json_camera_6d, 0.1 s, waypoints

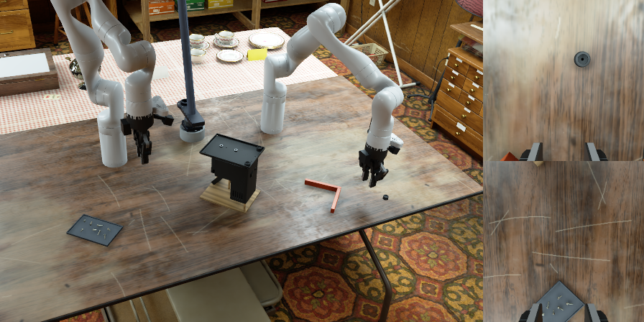R -292 -24 1601, -5 81 58, 41 55 -73, 35. L 439 58 1861, -5 81 59, 44 55 -71, 34. Camera 1211, 5 -81 -58
{"right": {"position": [-0.292, -0.024, 1.601], "rotation": [0.911, -0.204, 0.359, 0.410, 0.549, -0.728], "gripper": 0.035}, "left": {"position": [0.439, 0.058, 1.861], "rotation": [0.897, -0.224, 0.381, 0.439, 0.548, -0.712], "gripper": 0.034}}

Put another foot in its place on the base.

{"right": {"position": [-0.292, -0.024, 1.601], "rotation": [0.911, -0.204, 0.360, 0.410, 0.550, -0.727], "gripper": 0.035}, "left": {"position": [0.505, 0.078, 1.889], "rotation": [0.897, -0.224, 0.382, 0.440, 0.545, -0.714], "gripper": 0.034}}
